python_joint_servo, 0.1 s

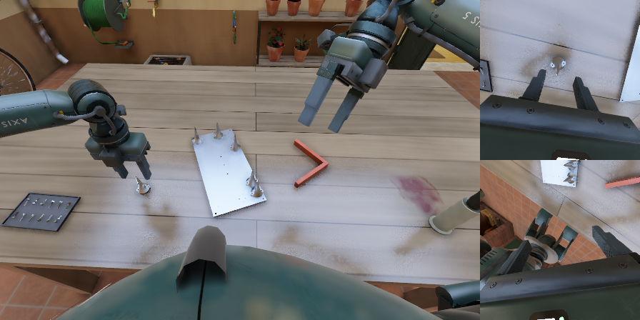R joints 87 55 -71 100 -55 102 25, 388 -197 261, -35 41 -84, 38 -76 -53, 110. L joints 91 46 -103 101 -91 78 45, 463 210 80, 0 1 -100, -18 -98 -1, 50. Torso joints 334. Base. Camera 107 -10 500, 66 -8 -75, -13 -99 0
right.servo_j([1.527, 0.959, -1.236, 1.749, -0.963, 1.774, 0.439])
right.gripper.move(0.110)
left.servo_j([1.597, 0.802, -1.800, 1.766, -1.595, 1.364, 0.786])
left.gripper.move(0.050)
torso.move(0.334)
base.move(0.000, 0.000, 0.000)

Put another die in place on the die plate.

right.servo_j([1.523, 0.960, -1.237, 1.751, -0.966, 1.771, 0.436])
left.servo_j([1.551, 0.789, -1.824, 1.736, -1.634, 1.312, 0.403])
torso.move(0.336)
